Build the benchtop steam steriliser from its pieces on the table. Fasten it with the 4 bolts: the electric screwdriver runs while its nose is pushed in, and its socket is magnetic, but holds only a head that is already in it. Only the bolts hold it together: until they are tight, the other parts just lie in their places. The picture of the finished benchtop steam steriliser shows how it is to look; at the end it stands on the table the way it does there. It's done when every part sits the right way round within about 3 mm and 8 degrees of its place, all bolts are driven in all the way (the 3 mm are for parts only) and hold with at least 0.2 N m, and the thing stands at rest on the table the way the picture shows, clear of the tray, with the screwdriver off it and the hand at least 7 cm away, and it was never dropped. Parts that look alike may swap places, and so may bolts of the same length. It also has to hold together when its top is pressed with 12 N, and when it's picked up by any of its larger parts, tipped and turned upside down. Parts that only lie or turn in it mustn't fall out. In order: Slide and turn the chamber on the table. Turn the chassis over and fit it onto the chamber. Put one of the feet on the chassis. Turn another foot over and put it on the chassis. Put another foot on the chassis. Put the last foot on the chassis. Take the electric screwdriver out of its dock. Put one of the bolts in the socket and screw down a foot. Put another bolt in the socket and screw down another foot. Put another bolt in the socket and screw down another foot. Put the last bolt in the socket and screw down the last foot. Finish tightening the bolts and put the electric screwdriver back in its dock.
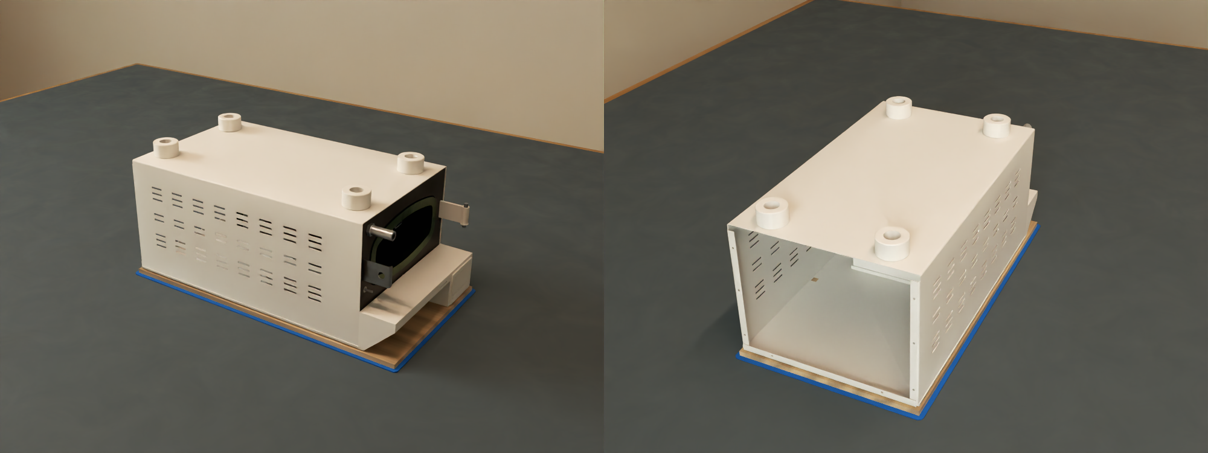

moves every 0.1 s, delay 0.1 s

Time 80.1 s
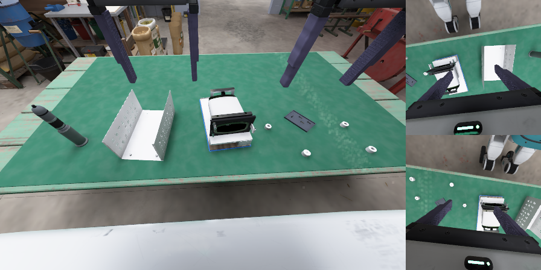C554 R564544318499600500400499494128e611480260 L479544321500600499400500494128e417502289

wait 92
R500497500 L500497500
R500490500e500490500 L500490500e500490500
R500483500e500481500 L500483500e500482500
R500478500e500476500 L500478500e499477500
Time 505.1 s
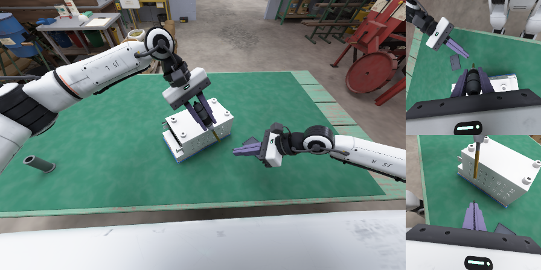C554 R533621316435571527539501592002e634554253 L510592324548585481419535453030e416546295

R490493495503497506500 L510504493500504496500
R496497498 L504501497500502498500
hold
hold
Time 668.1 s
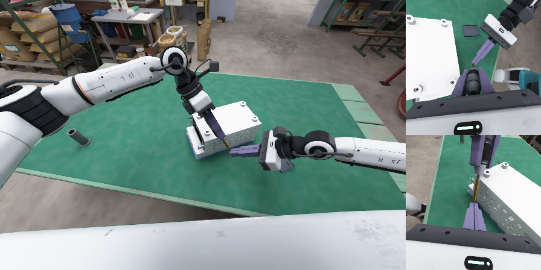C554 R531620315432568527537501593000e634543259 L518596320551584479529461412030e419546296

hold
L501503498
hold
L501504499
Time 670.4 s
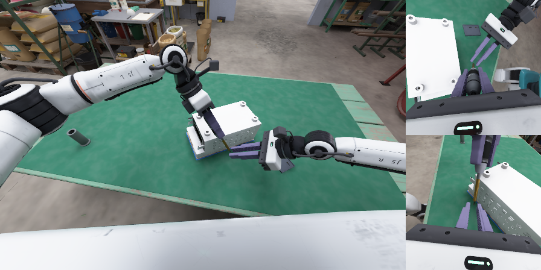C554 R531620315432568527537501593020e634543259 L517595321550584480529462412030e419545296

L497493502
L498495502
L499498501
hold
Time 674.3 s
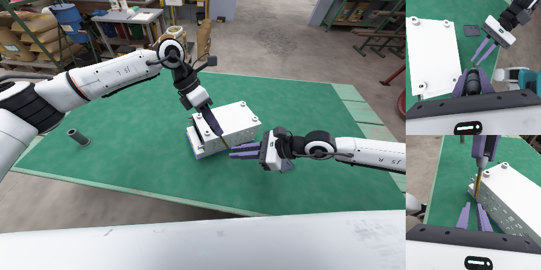C554 R531620315432568527537501593020e634543259 L516593322550584480529462412030e419544296

hold
hold
hold
hold
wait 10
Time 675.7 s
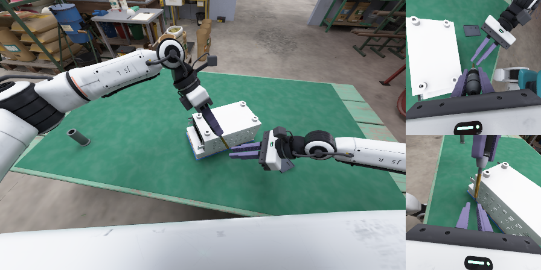C554 R531620315432568527537501593020e634543259 L516593322550584480529462412030e419544296

hold
hold
hold
hold
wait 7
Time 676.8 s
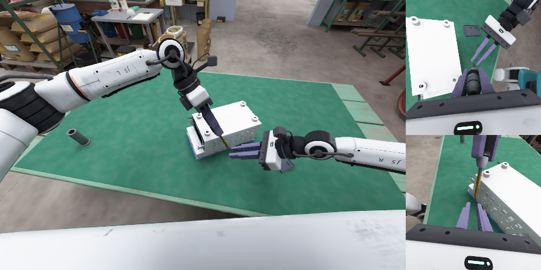C554 R531620315432568527537501593020e634543259 L516593322550584480529462412030e419544296

hold
hold
hold
hold
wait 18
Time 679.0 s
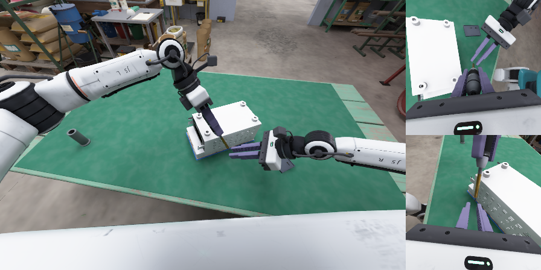C554 R531620315432568527537501593020e634543259 L516593322550584480529462412030e419544296

hold
hold
hold
hold
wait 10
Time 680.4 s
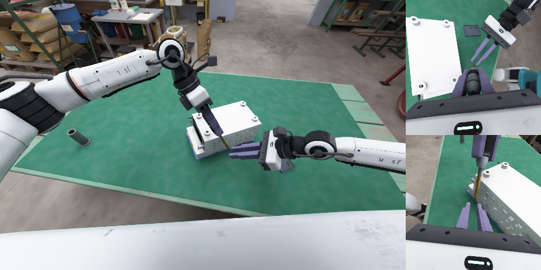C554 R531620315432568527537501593020e634543259 L516593322550584480529462412030e419544296

hold
hold
hold
hold
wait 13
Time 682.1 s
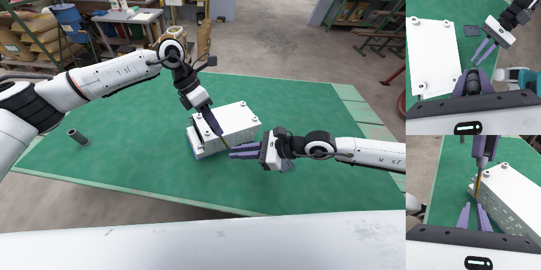C554 R531620315432568527537501593020e634543259 L516593322550584480529462412030e419544296

hold
hold
hold
hold
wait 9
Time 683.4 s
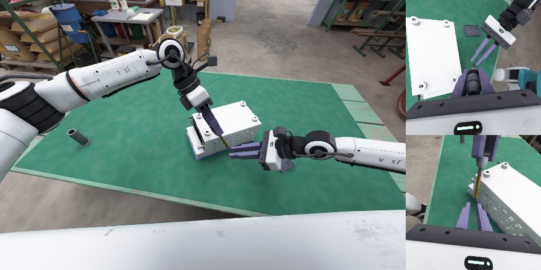C554 R531620315432568527537501593020e634543259 L516593322550584480529462412030e419544296

hold
hold
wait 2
R500499500 L500498500
R506493498 L496492502
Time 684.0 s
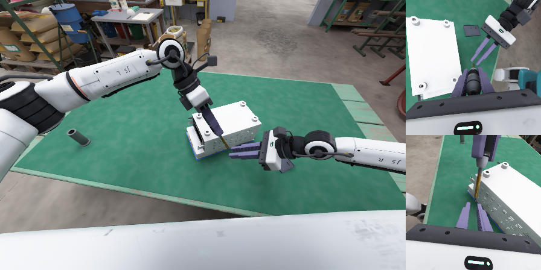C554 R531620315432568527537501593020e634543259 L516593322550584480529462412030e419544296

R514488495 L491484505501500501500
R523490496498502498500 L488481510503500506500
R528496498495505495500 L488481514504501511500
R532505503493507492500 L489483517506502514500
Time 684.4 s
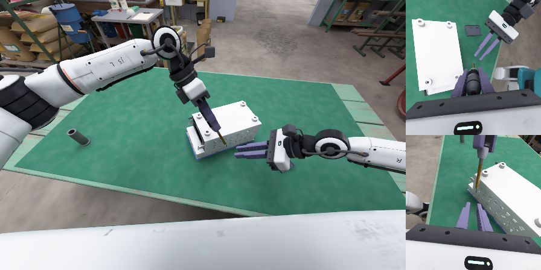C554 R538616313434570527540502592020e638539251 L512587325545588482531466411030e420537297

R535512506492509490500 L489484517507502516500
R535515506491510489500 L491487514507501516500
R535514506491510489489 L493491509507501516500
R536514506491510488500 L494495505507501515500
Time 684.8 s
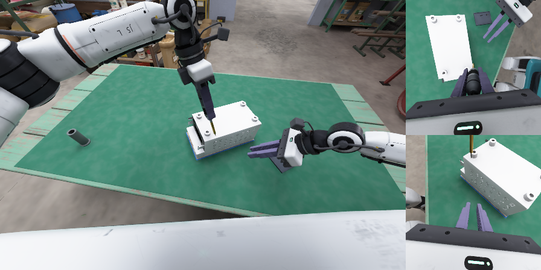C554 R553621315449582526553506585020e638538249 L508581331522597490535483408030e431526299

R535515505491510488500 L495497502507501514500
R534515504491510489500 L496499501505501511500
R534514504490510489500 L498499500503501507500
R535513505490509489500
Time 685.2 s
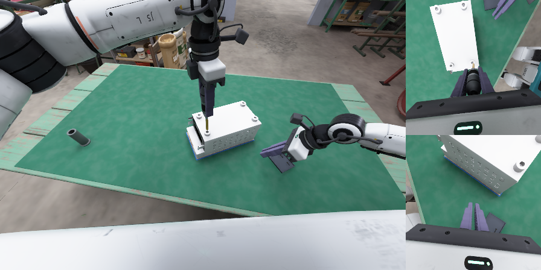C554 R569627317467592520566508575008e637539252 L506580332503600499535498406030e437521299

R536513504491509488500 L500499500501500501500
R536514503491510488500e496499514
R535514504491510489500
R533512504492509489500
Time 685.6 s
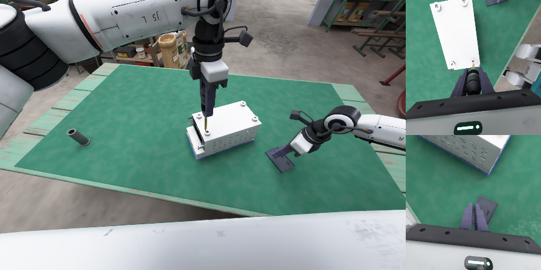C554 R585633320486599509577505563008e635538258 L506580332501600500535500406030e438520299

R531511502492508490500
R524508502494507492500
R516505502496505495500
R508502501498502497500
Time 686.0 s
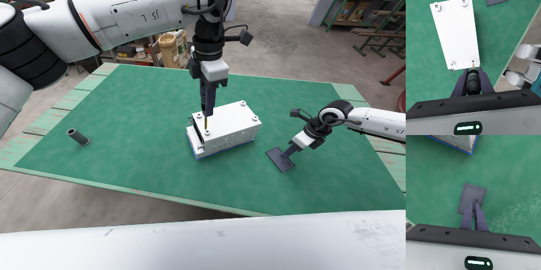C554 R596637321499600499584501553008e633540263 L506579332501600500535499406030e438520299

R502500501
hold
R500500500
hold
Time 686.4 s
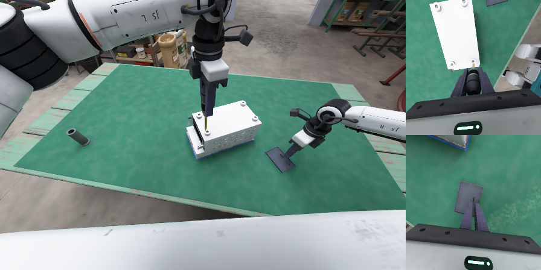C554 R598637321501600498585500553008e633540263 L506580332501600500535499406030e438520299

hold
hold
hold
hold
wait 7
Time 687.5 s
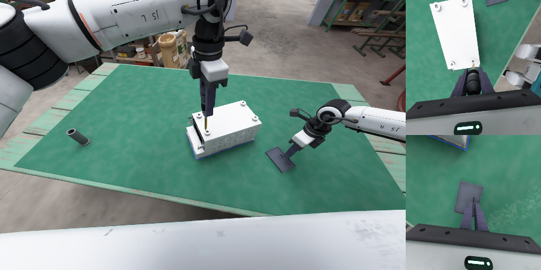C554 R598637321501600498585500553008e633540263 L506580332501600500535499406030e438520299

hold
hold
hold
hold
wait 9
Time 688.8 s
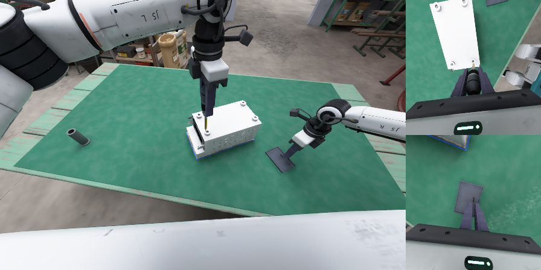C554 R598637321501600498585500553008e633540263 L506580332501600500535499406030e438520299

hold
hold
hold
hold
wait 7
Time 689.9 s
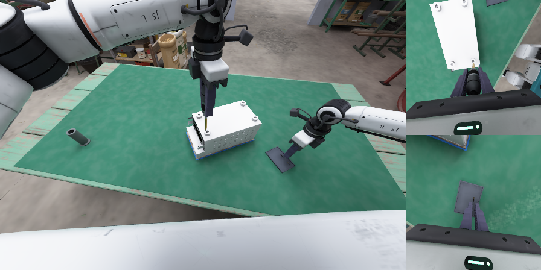C554 R598637321501600498585500553008e633540263 L506580332501600500535499406030e438520299

hold
R500503500
R500505500
R499505501500499500500
R499505501
R499505500
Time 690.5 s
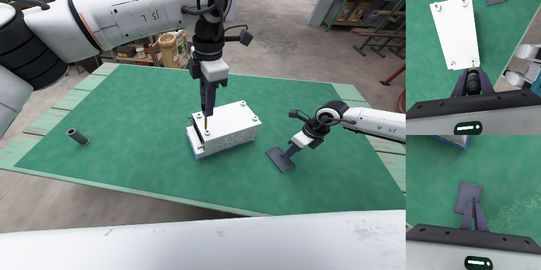C554 R597639321501600498584500553008e632541264 L506580332501600500535499406030e438520299

R500504500500499500500
R500505500
R499505500
R499505500
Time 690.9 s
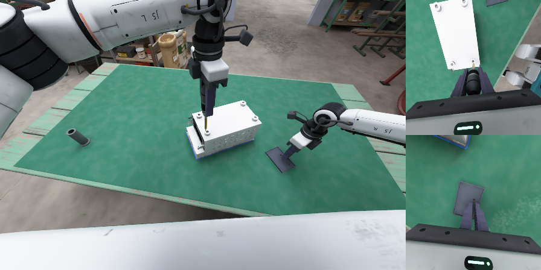C554 R597641321501600498584500554008e632541265 L506580332501600500535499406030e438520299

R500505500
R500505500
R501505500
R501504500
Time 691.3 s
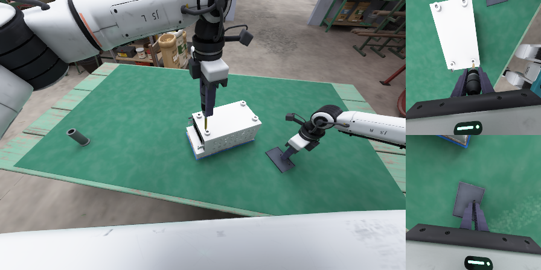C554 R597644322501600498584500554008e632542265 L506580332501600500535499406030e438520299

R500500500
hold
hold
hold
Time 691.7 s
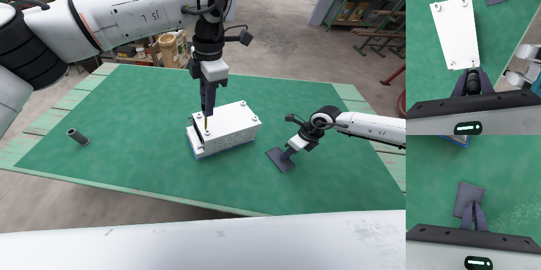C554 R597644321501600498584500554008e632542265 L506580332501600500535499406030e438520299

hold
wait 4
R501500500501500500500
R500500499501499500500
R500501499501499500500
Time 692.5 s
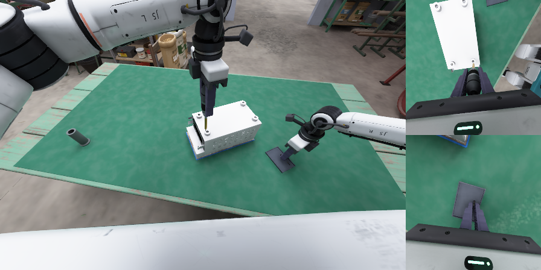C554 R597644321501600499584500555008e632542265 L506580332501600500535499406030e438520299

R500502499
R500502500
R500503500
hold
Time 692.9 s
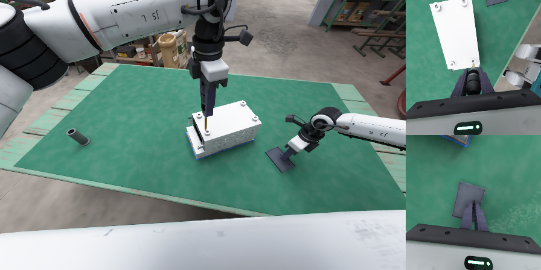C554 R597645321501600500584500555008e632542265 L506580332501600500535499406030e438520299

R500502500
R500503500
hold
R500500500
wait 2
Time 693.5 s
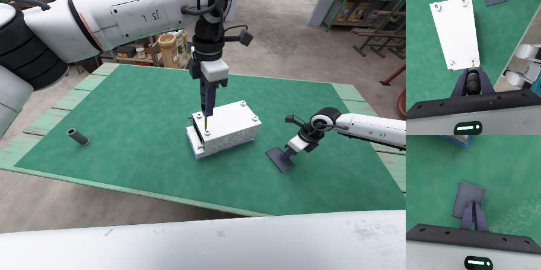C554 R597645321501600499584500555008e632542265 L506580332501600500535499406030e438520299

hold
hold
hold
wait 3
R500501500
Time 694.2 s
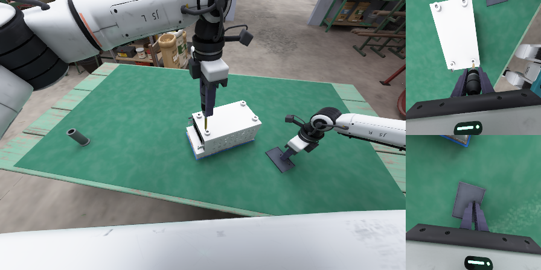C554 R597645322501600500584500555008e632542265 L506579332501600500535499406030e438520299

R500501500500500500492
hold
hold
hold
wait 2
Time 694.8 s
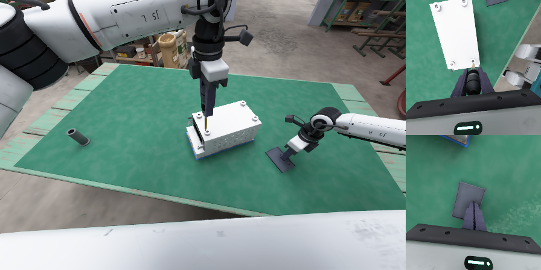C554 R597645322501600500584500555002e632542265 L506580332501600500535499406030e438520299

hold
hold
hold
hold
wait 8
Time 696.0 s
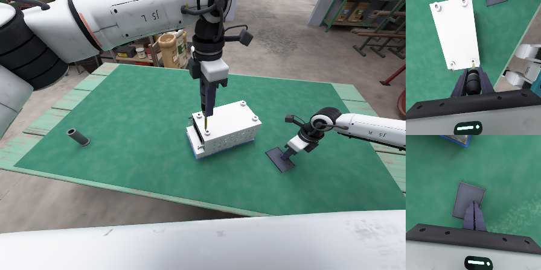C554 R597645322501600500584500555002e632542265 L506580332501600500535499406030e438520299

hold
hold
hold
hold
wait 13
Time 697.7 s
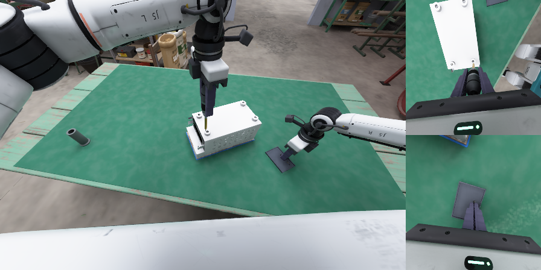C554 R597645322501600500584500555002e632542265 L506580332501600500535499406030e438520299

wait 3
L498501499501500497500
L494504498503500491500
L491505498505500487500
L491505496505500486500
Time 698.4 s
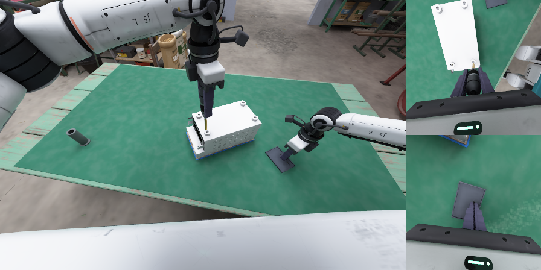C554 R597645322501600500584500555002e632542265 L504581332510599504535500406030e426523298

L493506496504500488500
L495506498502500491500
L497505499501500495500
hold
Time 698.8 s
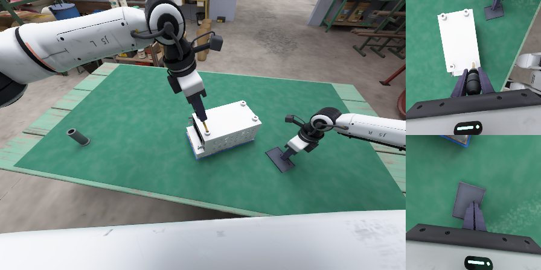C554 R597645322501600500584500555002e632542265 L501584331526596509535499406030e414528295

hold
hold
hold
hold
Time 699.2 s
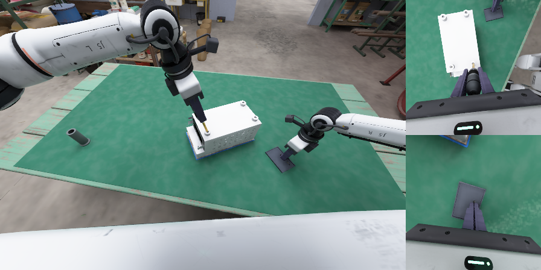C554 R597645322501600500584500555002e632542265 L501584330527596509535499406030e414528295

hold
hold
hold
hold
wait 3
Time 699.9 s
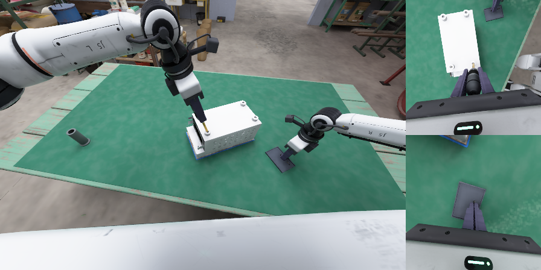C554 R597645322501600500584500555002e632542265 L501584330527596509535499406030e414528295

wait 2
L500501501
L500502501
L499502501
L499501500
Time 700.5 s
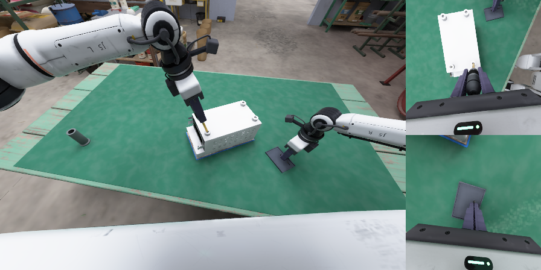C554 R597645322501600500584500555002e632542265 L501585331527596509535499406030e414528295

L499501500
L499501500
L498501500
L498501500
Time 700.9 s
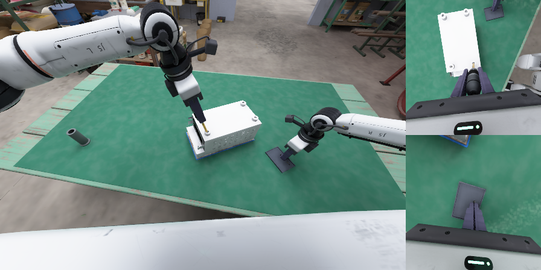C554 R597645322501600500584500555002e632542265 L500585331527596509535499406030e414529295

L498500499
hold
L501499500500500502500
L503499501499500504500
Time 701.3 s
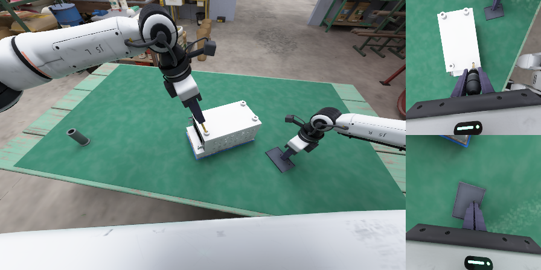C554 R597645322501600500584500555002e632542265 L500585330526596509535500406030e414529295

L505499501498500504500
L505499501498500504500
L504498501499500504500
L504498501499500504500
